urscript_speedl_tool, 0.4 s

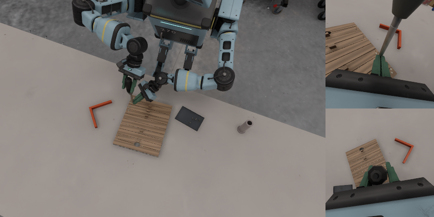R -130 811 493, -24 84 -49, -89 0 45, 35. L -113 981 508, -73 56 -38, -47 -1 88, 2. Base. Camera 1811, 4 90 43, 100 -5 0

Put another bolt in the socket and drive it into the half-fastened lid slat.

speedl(in_tool([0.000, 0.000, 0.000, 0.00, 0.00, 0.00]), a=5) # right
rq_move(255) # right
speedl(in_tool([-0.002, 0.000, 0.002, 0.00, 0.00, 0.00]), a=5) # left
rq_move(255) # left
set_base([0.000, 0.000, 0.000])
